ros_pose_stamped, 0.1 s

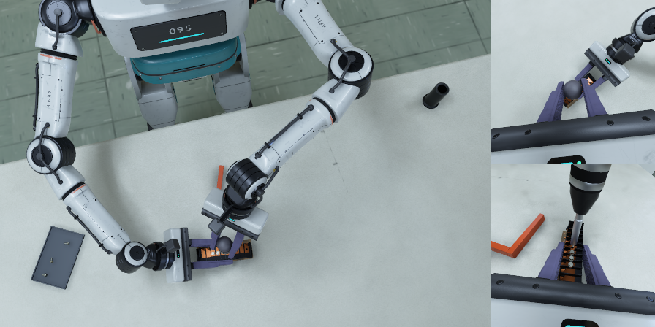R 599 -8 28, 9 82 -56, 99 -11 0, 38. L 602 -9 190, 34 -28 -90, -63 -78 0, 35. Base. Camera 727 7 1278, -27 7 -96, 22 97 1
right_pose: {position: {x: 0.5986, y: -0.0085, z: 0.0276}, orientation: {x: -0.657, y: -0.590, z: -0.350, w: 0.313}}
right_gripper: {position: 0.0384}
left_pose: {position: {x: 0.6022, y: -0.0087, z: 0.1897}, orientation: {x: 0.918, y: -0.325, z: 0.214, w: 0.075}}
left_gripper: {position: 0.0354}
base: {forward: 0.0000, left: 0.0000, turn_left: 0.000}

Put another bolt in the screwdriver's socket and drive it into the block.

right_pose: {position: {x: 0.5987, y: -0.0087, z: 0.0278}, orientation: {x: -0.658, y: -0.589, z: -0.350, w: 0.313}}
right_gripper: {position: 0.0287}
left_pose: {position: {x: 0.6022, y: -0.0087, z: 0.1887}, orientation: {x: 0.918, y: -0.325, z: 0.214, w: 0.075}}
left_gripper: {position: 0.0259}
base: {forward: -0.0002, left: 0.0000, turn_left: 0.000}
